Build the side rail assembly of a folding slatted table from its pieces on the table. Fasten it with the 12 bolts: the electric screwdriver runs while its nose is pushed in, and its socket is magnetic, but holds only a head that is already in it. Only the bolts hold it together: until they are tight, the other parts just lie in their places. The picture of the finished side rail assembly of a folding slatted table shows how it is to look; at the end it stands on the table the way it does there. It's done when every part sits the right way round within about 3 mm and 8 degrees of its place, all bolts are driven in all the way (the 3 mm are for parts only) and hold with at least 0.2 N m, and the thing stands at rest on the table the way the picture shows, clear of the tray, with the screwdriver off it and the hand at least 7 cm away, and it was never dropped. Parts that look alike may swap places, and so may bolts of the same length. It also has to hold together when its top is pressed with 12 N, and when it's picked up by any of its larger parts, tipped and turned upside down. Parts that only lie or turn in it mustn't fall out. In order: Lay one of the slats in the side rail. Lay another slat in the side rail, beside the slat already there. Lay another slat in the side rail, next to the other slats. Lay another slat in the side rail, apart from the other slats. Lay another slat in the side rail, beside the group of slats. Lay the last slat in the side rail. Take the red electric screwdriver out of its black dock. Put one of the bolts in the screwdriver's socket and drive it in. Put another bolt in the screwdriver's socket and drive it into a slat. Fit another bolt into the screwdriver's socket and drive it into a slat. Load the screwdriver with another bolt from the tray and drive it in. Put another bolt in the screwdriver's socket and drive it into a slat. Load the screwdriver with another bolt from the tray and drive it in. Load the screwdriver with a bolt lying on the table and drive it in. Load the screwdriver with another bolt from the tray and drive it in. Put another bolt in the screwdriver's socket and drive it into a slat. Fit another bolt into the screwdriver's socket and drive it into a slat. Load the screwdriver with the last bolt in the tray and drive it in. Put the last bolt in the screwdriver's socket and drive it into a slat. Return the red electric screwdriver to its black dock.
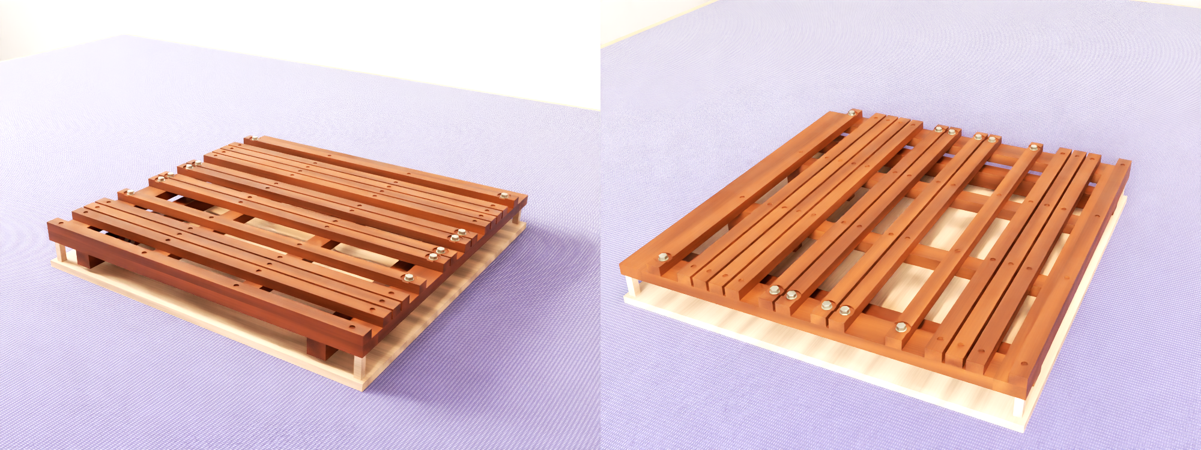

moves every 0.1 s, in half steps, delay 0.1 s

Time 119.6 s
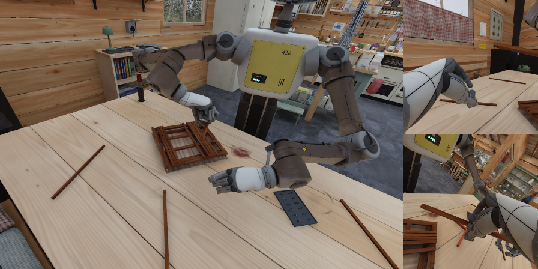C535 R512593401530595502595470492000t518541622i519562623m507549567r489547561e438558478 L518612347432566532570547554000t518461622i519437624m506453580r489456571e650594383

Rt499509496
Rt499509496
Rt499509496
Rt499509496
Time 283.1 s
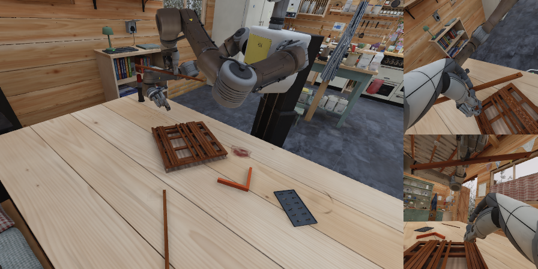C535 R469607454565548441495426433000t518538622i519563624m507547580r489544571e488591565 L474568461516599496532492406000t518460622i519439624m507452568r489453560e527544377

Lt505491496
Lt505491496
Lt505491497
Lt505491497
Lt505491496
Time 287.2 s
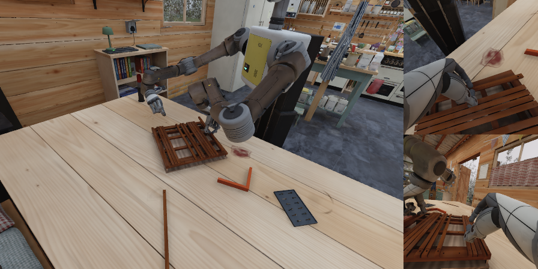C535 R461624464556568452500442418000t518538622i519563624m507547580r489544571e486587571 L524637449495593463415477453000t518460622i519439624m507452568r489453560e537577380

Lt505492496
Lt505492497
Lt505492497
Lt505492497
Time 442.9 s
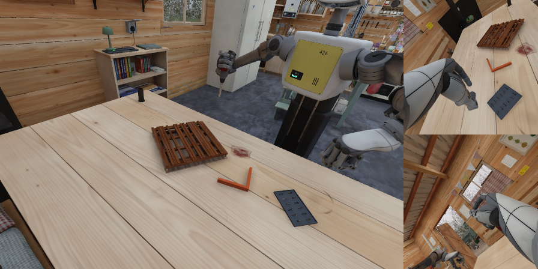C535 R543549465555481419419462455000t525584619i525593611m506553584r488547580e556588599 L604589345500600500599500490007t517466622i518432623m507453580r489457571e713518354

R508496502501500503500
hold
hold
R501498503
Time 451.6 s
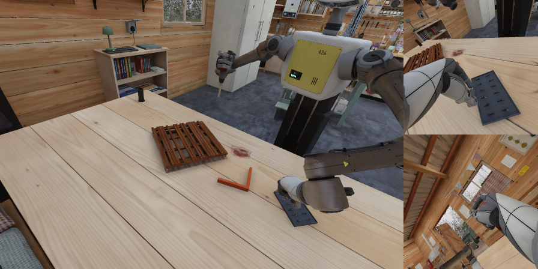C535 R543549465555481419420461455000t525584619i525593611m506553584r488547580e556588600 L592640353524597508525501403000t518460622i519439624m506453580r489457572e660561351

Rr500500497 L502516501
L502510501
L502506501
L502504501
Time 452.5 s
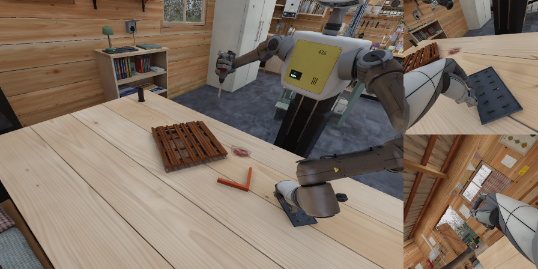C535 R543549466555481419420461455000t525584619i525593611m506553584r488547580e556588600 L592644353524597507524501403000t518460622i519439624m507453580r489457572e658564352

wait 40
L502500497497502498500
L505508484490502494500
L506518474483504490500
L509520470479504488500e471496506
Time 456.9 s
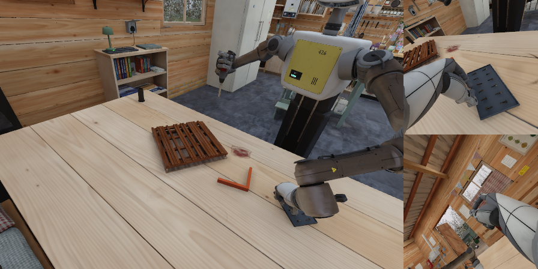C535 R543549466555481419420461455000t525584619i525593611m506553584r488547580e556588600 L593646350529596501523494403000t518460622i519439624m507453580r489457572e656564352

L509516473483502490500
L506508485
L503500495497500498500
L502498501
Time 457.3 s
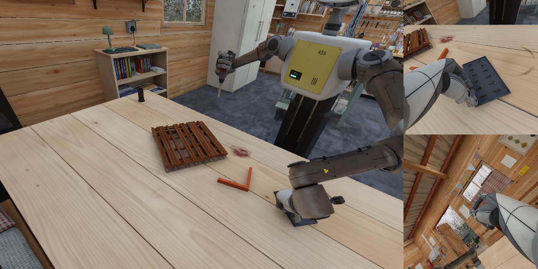C535 R543549466555481419420461455000t525584619i525593611m506553584r488547580e556588600 L594649346533594493521486403000t518460622i519439624m507453580r489457572e654563353

hold
hold
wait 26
L508502502500502500500
L514506504
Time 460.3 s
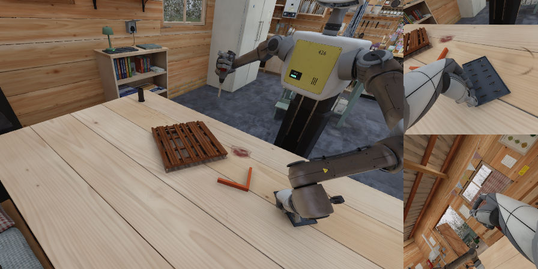C535 R543549466555481419420461455000t525584619i525593611m506553584r488547580e556588600 L594649346534594493521485403000t518460622i519439624m507453580r489457572e654563353

L518508506500504500500
L518506506
L511506504
L506508501
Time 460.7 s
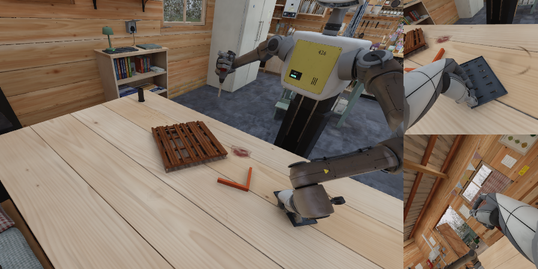C535 R543549466555481419420461455000t525584619i525593611m506553584r488547580e556588600 L597651347534594492519485403000t518460622i519439624m507453580r489457572e656564352

L502508501
L502506501
hold
L503506499
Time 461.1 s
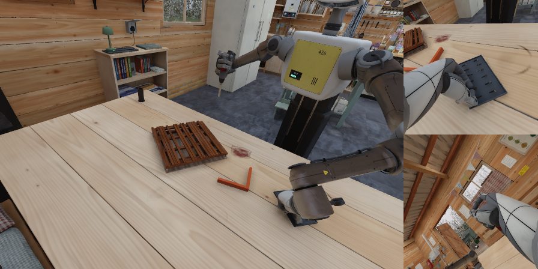C535 R543549466555481419420461455000t525584619i525593611m506553584r488547580e556588600 L597652347534594492519485403000t518460622i519440623m507453580r489457572e655565353

Li500498501
hold
Lt501498500i500501501
Lt501496500i500503501
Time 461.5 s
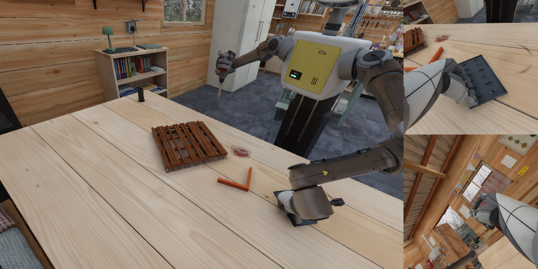C535 R543549466555481419420461455000t525584619i525593611m506553584r488547580e556588600 L597652347534594492519485403000t518460622i520441622m507453580r489457572e655565353

hold
Lt501496500i500502501
Lt500498500i500501500r500500499
Lt500495498i500504498m500500497r500500497
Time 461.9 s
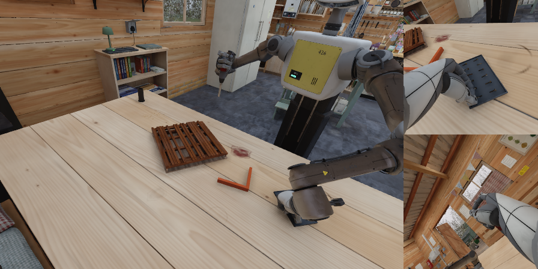C535 R543549466555481419420461455000t525584619i525593611m506553584r488547580e556588600 L597652346534594492519485403000t518457622i520444623m507453580r489457572e655565353

Lt500495498
Lt500495498m500500496r500500497
L503502502t500495499m500500497r500500497
L503500502m500500497r500500497
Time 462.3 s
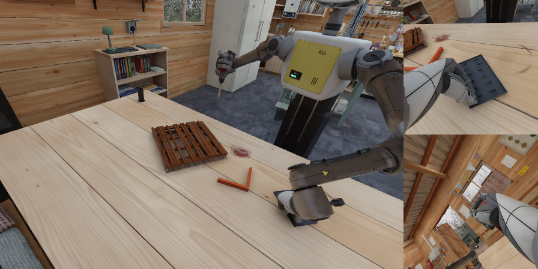C535 R543549466555481419420461455000t525584619i525593611m506553584r488547580e556588600 L597652346534594492519485403000t519457622i520444623m507453577r489456568e655565353

L503496502m500500497r500500497
L503492502t500495498m500500497r500499497
L503486502t500496498i501504498m500500497r500499497
L502480501t500496498m500500497
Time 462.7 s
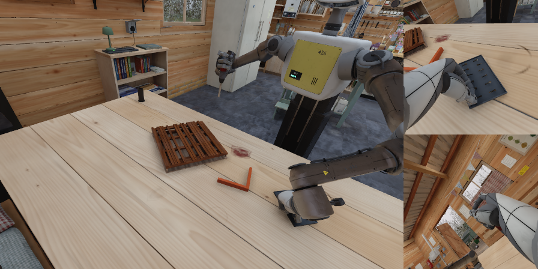C535 R543549465555481419420461455000t525584619i525593611m506553584r488547580e556588600 L598652347534594492519485403000t519456622i520444623m507453573r489456564e656564352

L502480501m500499497r500499498
L502480501
L502484501r500499499
hold
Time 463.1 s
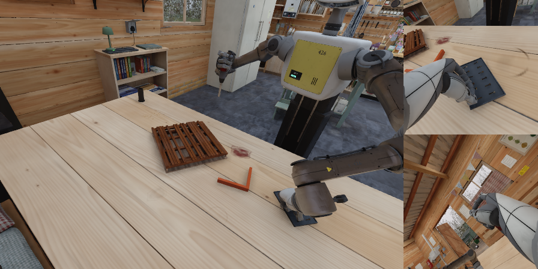C535 R543549466555481419420461455000t525584619i525593611m506553584r488547580e556588600 L598648346534594492519485403000t519456622i520444623m507452569r489455561e657562352

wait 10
Lt500495498
Lt500495498
Lt500496498
Lt500496498
hold
Lt500495498
Lt500495498
Lt500495498
Lt500495498
Lt500495498
Lt500495498
Lt500495498
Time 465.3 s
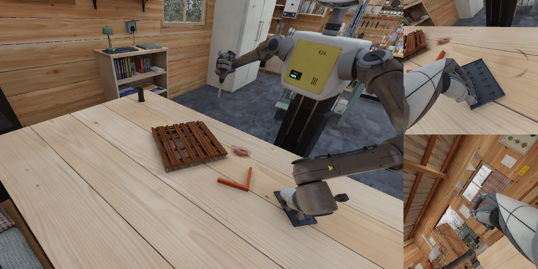C535 R543549466555481419420461455000t525584619i525593611m506553584r488547580e556588600 L598647346534594492519485403000t519456622i520444623m507452569r489454561e657562352

Lt500495498
Lt500495498
Lt500495498
Lt500495498
Lt500495498
Lt500495498
Lt500495498
Lt500495498
Lt500495498
Lt500495498
Lt500495498
Lt500495498
Lt500495498
Lt500495498
Lt500495498
Lt500495498
Lt500495498
Lt500495498
Lt500495498
Lt500495498
Lt500495498
Lt500495498
Lt500495498
Lt500495498
Lt500495498
Lt500495498
Lt500495498
Lt500495498
Lt500495498
Lt500495498
Lt500495498
Lt500495498
Lt500495498
Lt500495498
Lt500495498
Lt500495498
Lt500495498
R501498498 L497494505t500495498
R500500493 L488484516497496501500t500495498
R498502485500500500500 L480476521494488499500t500495498
R497502482 L482472519492480498500t500495498
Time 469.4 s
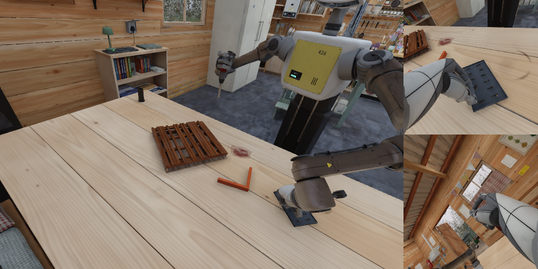C535 R543549464555481419420462455000t525584619i525593611m506553584r488547580e555588598 L595645349534593492523483404000t519456622i520444623m507452569r489454561e657561351

R496500479498500499500 L483470518489474498500t500495498e504476493
R496502476499498497500 L484468519489470498500t500495498
R493504473499498495500 L485468517491466499500t500495498
R491506469498498492500 L485468517490462501500t500495498
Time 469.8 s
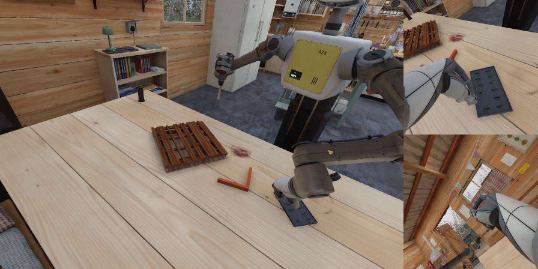C535 R542550459555479420419463454000t525584619i525593611m506553584r488547580e553590594 L592639352538592492539476411000t519456622i520444623m507452569r489454561e659557350

R488506465494498490500 L484468516492462502500t500495498
R488506462493498489500 L485468514493462503500t500495498
R489506461494496487500 L487470513495462504500t500495498
R489506461496496488500 L487470513497462505500t500495498
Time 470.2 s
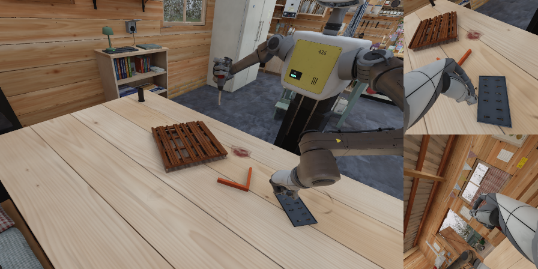C535 R538552450555469422417468454000t525584619i525593611m506553584r488547580e552598582 L588632355538592498565471429000t519456622i520444623m507452569r489454561e665552348

R487506460494496487500 L486470512499462506500t500495498
R487506460494498487500 L486472512500464507500t500495498e522482494
R487506460494498487500 L488472512500464507500t500495498
R487506460494496487500 L487472513502462508500t500495498
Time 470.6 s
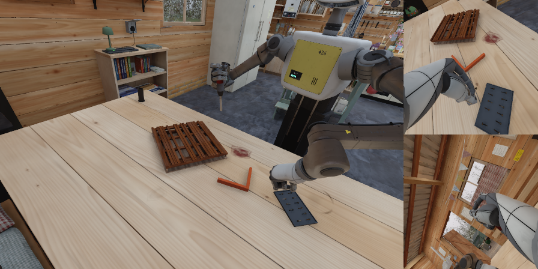C535 R535553441554460426416475453000t525584619i525593611m506552584r488547580e552605571 L584627358534594507583474450000t519456622i520444623m507452569r489454561e671548346

R487504460494496487500 L487472513504462509500t500495498
R486504461494498487500r500500497 L488474512506464510500t500496498
R486506461494498487500 L486474512506464510500t500496498
R486506461494496487500 L486476512506464510500t500495498
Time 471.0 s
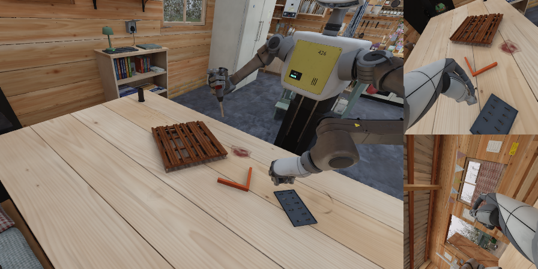C535 R532554432551450430415481452000t525584619i525593611m506552584r488547580e555612558 L581621360524595518595481474000t519456622i520444623m507452569r489454561e677545346

R486504461494496487500 L486478512507464511500t500495498
R486504461494496487500 L487478511509464512500t500495498
R487506460494498487500 L486478512511464513500t500495498
R487506460494498487500 L485480514512466512500t500495498
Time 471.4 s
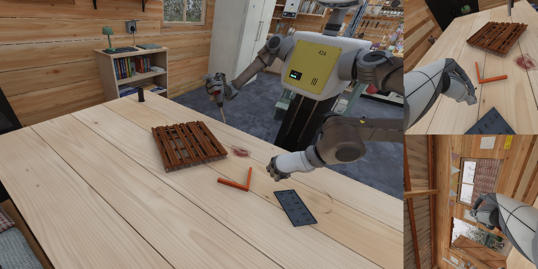C535 R529556425549443434415486450000t525584619i525593611m506552584r488547580e558616548 L577617362512596527599489496000t519456622i520444623m507452569r489454561e681544346

R487506460492496486500m500499497 L483484513512466512500t500495498
R486506461492496486500e519510437 L482486510512468514500t500495498e515510502
R486506461494498487500r500500497 L482488510512470514500t500496498
R486504461494498487500m500499496 L482490510512470514500t500496498
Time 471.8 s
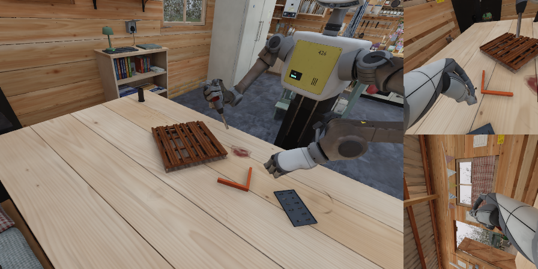C535 R525557415544434439415492448000t525584619i525593611m506552584r488546580e564619532 L572614365493593537597498522000t519456622i520444623m507452569r489454561e687546346

R487504460493496484500 L482492510513472513500t500495498
R489504461493496484500 L483494506515472514500t500495498
R488506462494496487500r500500497 L481498505512474514500t500495498
R488506462494496487500 L481500505512476514500t500495498
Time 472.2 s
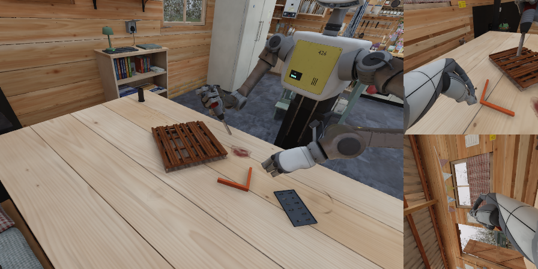C535 R522559406538427444416498445000t525584619i525593611m506552583r488546579e569620519 L567613366477587543591504541000t519456622i520444623m507452569r489454561e690555348

R489506461494498487500 L483502501512476514500t500495498
R491508460492498486500 L485506498512478514500t500495498
R499512460492496486500e521488445 L487508495513478513500t500495498
R505516464494496487500e513488459 L489508491513478513500t500495498
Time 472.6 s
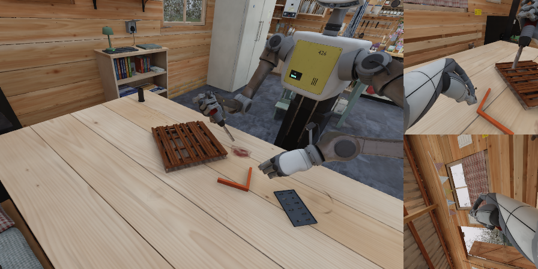C535 R520561398533421449418502443000t525584619i525593611m506551583r488546579e573619509 L563613365463581545583508555000t519456622i520444623m507452569r489454561e692564350

R510516471497498489500r500500497e510490468 L492508490512480514500t500496498
R514518476498498492500e509492477 L493506489512480514500t500496498
R518518481499498495500e506494482 L496506488511480513500t500495498
R522516487498500496500e503498490 L496508488511482513500t500495498
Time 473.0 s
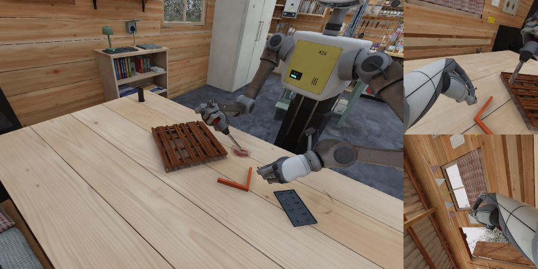C535 R522566391528417452419507441000t525584619i525593611m506551583r488546579e576617502 L561615362447571546572509569000t519456622i520444623m507452569r489454561e695580357

R521516492 L497508486512484514500t500495498
R518514497e502500497 L498506485511484513500t500495498
R517512499 L500504484509486512500t500495498
R514510499e499498497 L500502484508488510500t500495498
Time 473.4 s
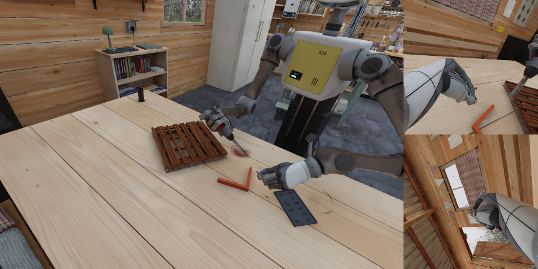C535 R526569389527417452419507442000t525584619i525593611m506551583r488546579e578617502 L560616358436562545563510577000t519456622i520444623m507452569r489454561e697590363

R513506498 L499498486507490509500t500495498
R510502499r499500497e494496499 L498494487t500496498
R506502501 L499492490502496504500t500496498
R503500502 L500490493t500495498
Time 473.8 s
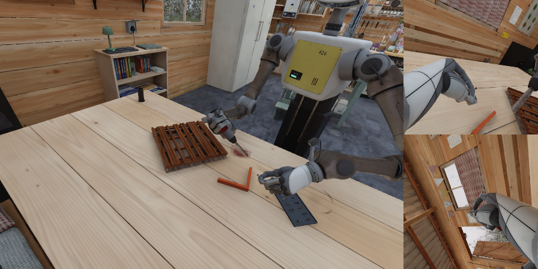C535 R528571388527417452419507442000t525584619i525593611m506551583r487546579e578618502 L559616355431558544559510580000t519456622i520444623m507452569r489454561e697593366

Re489496498 L501494498t500495498
R503496502 L500494500t500495498
Re487494499 L500496500t500495498
R501498503 Lt500495498
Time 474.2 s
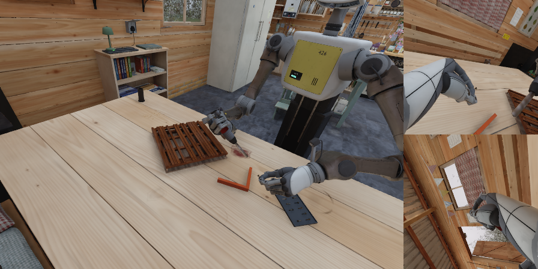C535 R528571388527417452419507442000t525584619i525593611m506551583r487546579e576617503 L559615354431557544559509581000t519456622i520444623m507452569r489454561e697593365

L501496503t500495498
Lt500495498
Lt500495498
Lt500495498
L501498503t500495498
Lt500495498
Lt500495498
Lt500495498
Lt500495498
Lt500495498
Lt500495498
Lt500495498
Lt500495498
Lt500495498
Lt500495498
Lt500495498
Lt500495498
Lt500495498
Lt500495498
Lt500495498
Lt500495498
Lt500495498
Lt500495498
Lt500495498
R503496502e491496499 L502498508t500495498
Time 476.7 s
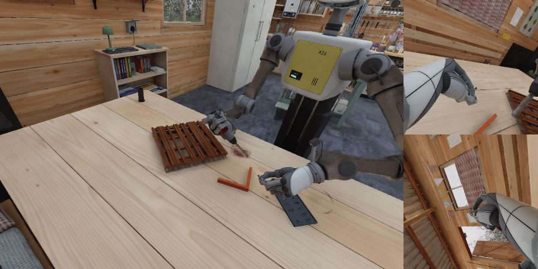C535 R528572388528417452419507442000t525584619i525593611m506551583r487545579e576617503 L559615353431557544559509580000t519456622i520444623m507452569r489454561e697593365

L502500515502498501500t500495498
R502496501 L502502527t500495498
R503494499 L502504536t500495498
R505494499 L502506543502498501500t500495498
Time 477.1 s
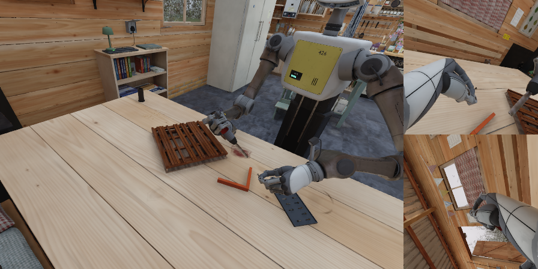C535 R529572388528417452419507442000t525584619i525593611m506551583r487545579e575617503 L559616357430557544558509581000t519456622i520444623m507452569r489454561e697597368

L503508549t500495498
R503496499 L502510550502498501500t500495498
R504496498 L501508552502498504500t500495498
R504496498 L501508549t500495498
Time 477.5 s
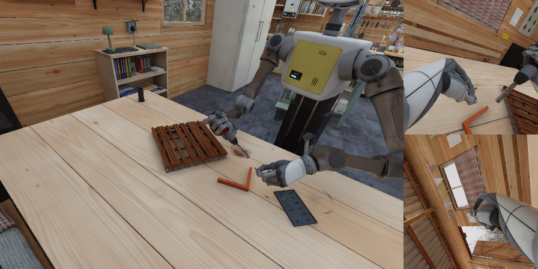C535 R529571387528417452419507442000t525584619i525593611m506551583r487545579e575617502 L559618367429555543556508582000t519456622i520444623m507452569r489454561e697605376

R505494499 L500504547502500501500t500495498
L501504540502500501500t500495498e496518519
R503496499 L501502533t500495498
R502496501 L501500522t500495498
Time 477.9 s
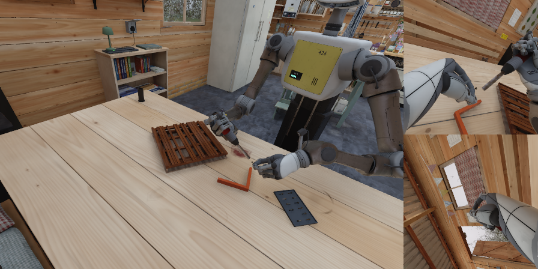C535 R530571386528417452419507442000t525584619i525593611m506551583r487545579e576616501 L559619375428554544556508583000t519456622i520444623m507452569r489454561e697609380

L500500512t500495498
Lt500495498
Lt500495498
Lt500495498
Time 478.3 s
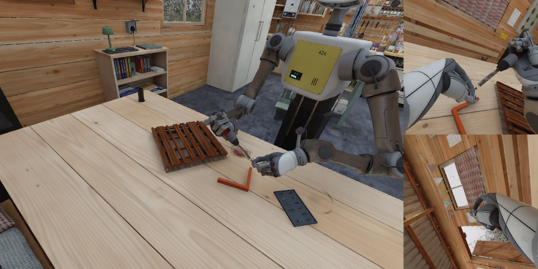C535 R530571386528417452419507442000t525584619i525593611m506551583r487545579e576616501 L559619377428554544556508582000t519456622i520444623m507452569r489454561e697611382

Lt500495498
Lt500495498
Lt500495498
Lt500495498
Lt500495498
L501496503500498500500t500495498
Lt500495498
Lt500495498
Lt500495498
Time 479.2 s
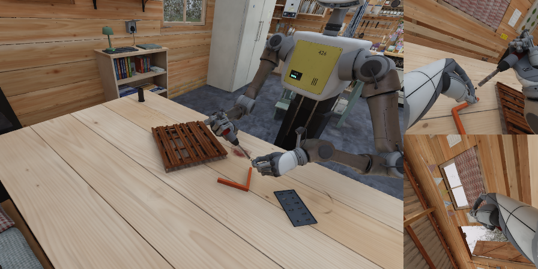C535 R530571386528417452419507442000t525584619i525593611m506551583r487545579e576616501 L559619377428554543555508583000t519456622i520444623m507452569r489454561e697611382

Lt500495498
Lt500495498
Lt500495498
Lt500495498
Lt500495498
Lt500495498
Lt500495498
L501498503t500494497
L498496503501500503500t501492497i501506497m500500499
L495496504502500504500t501492497r500499499
L493494503t501491496i501507496
L495492504t500492496m500499499
L497492505t500492496
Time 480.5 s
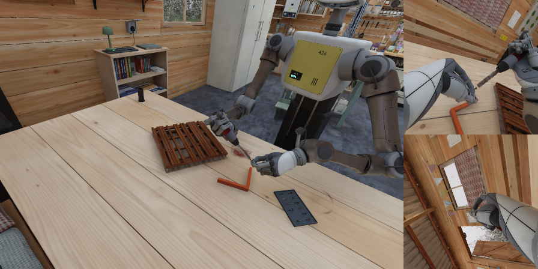C535 R530571386528417452419507442000t525584619i525593611m506551583r487545579e576616501 L558618377427552544555508583000t519456622i520444623m507452568r489453560e696612383

L498494503t500492496
L498494503t500492496
L498496503t500492496
L498496503t500492496
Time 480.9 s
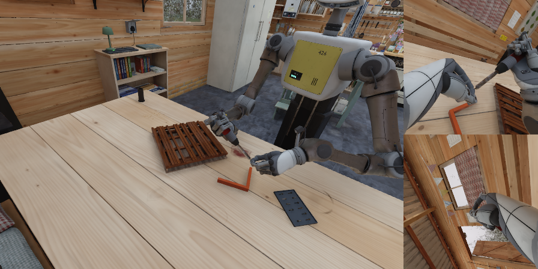C535 R530571386528417452419507442000t525584619i525593611m506551583r487545579e576616501 L557618378427552544555508583000t519456622i520444623m507451567r489453560e695612382

L499496502t500491497i501507497
L498496499t500491497
Lt500491496
L499496502503496499500t500492496
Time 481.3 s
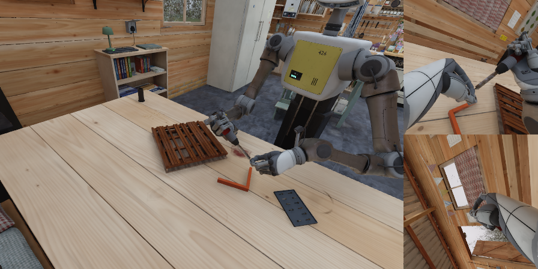C535 R530571386528417452419507441000t525584619i525593611m506551583r487545579e576616501 L557618377427552544555508583000t519456623i520444623m507451567r489453560e695611382

L499496502505494499500t500492496
L500496504508490495500t500492496
L501496505510486494500t500491496
L503496507511484493500t500491496
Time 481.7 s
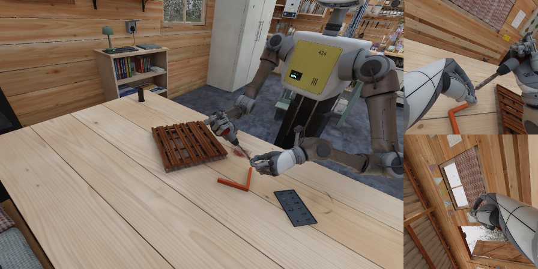C535 R530571386528417452419507442000t525584619i525593611m506551583r487545579e576616501 L557618377425552542551503586000t519456623i520444624m507451567r489453560e693614385

L503498507511484493500t500491496
L501498505511486493500t500492496
L500498507513488494500t500492496
L501496505514494492500t500492496
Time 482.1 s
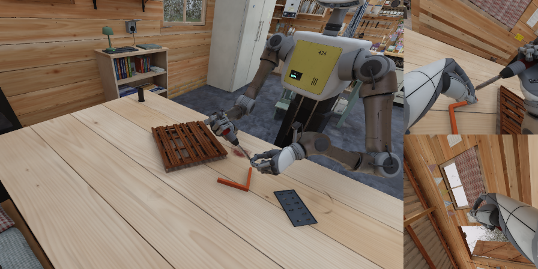C535 R530571386528417452419507442000t525584619i525593611m506551583r487545579e576616501 L557618378424552539541492591000t519456622i520444624m507451567r489453560e690617388

L500496504517502491500t500492496
L499498502516508493500t500492496
L498498499515512495500t500492496e500466458
L498498499512512496500t500492496
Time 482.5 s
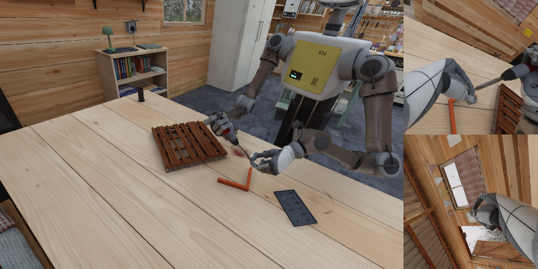C535 R530571386528417452419507442000t525584619i525593611m506551583r487545579e576616501 L557618378427550546542480589000t519456622i520444624m507451567r489453560e690613383

L500496500512512496500t500492496
L500498500512514496500t500491496
L500498500512514496500t500491496
L500498500512514496500t500492497i502508496
